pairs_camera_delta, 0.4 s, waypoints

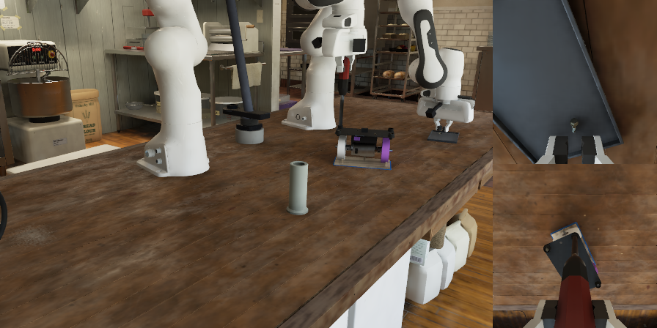R 283 -280 1271, 0 95 31, 65 -23 72, 27. L 727 -135 1632, 1 95 30, -61 -23 75, 11. Camera 396, 0 -95 -30

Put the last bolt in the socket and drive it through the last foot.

R: position x=+1 y=-22 z=-8 rotation rx=+0.0 ry=+0.0 rz=-0.2 grip=-27 | L: position x=+0 y=+10 z=+2 rotation rx=+0.0 ry=+1.4 rz=+0.5
